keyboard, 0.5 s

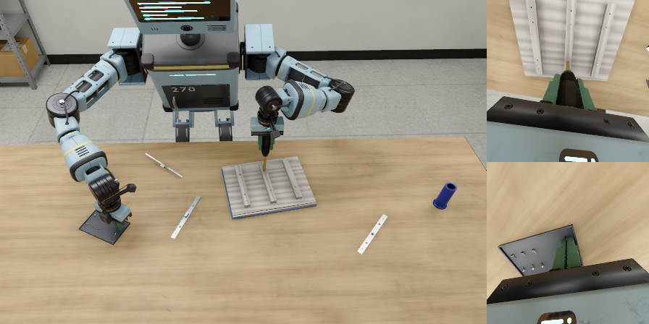R -422 1096 722, 0 100 0, 88 0 -47, 2. L 85 946 966, 0 100 0, -100 0 -3, 29. Base. Camera 1871, 0 73 68, 100 0 0

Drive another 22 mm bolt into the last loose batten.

R> x2 L> f1 x29
